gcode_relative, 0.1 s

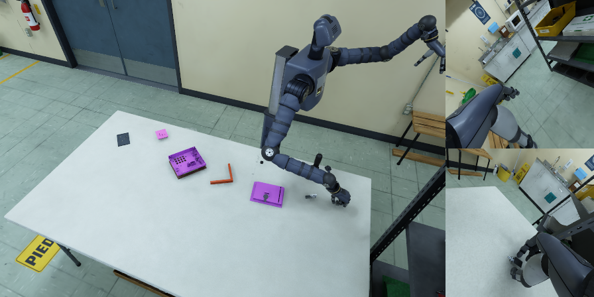R 476 -347 776, 0 0 -100, 87 49 0, 13, tips 15 27 124, 15 67 126, 7 44 74, -10 40 66, -21 39 60. L 555 286 1318, 0 0 -100, -100 0 0, 96, tips 15 12 123, 21 -106 124, 4 -106 125, -13 -107 122, -28 -104 102. Base. Camera 483 -1389 2042, -42 56 -71, 80 60 0

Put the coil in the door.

T1 G91 G1 X0.0 Y0.0 Z0.0 A0.0 B0.0 C0.0 S9.4
T1 M100 (thumb) -0.1 3.0 0.0
T1 M100 (index) 0.1 -3.8 0.1
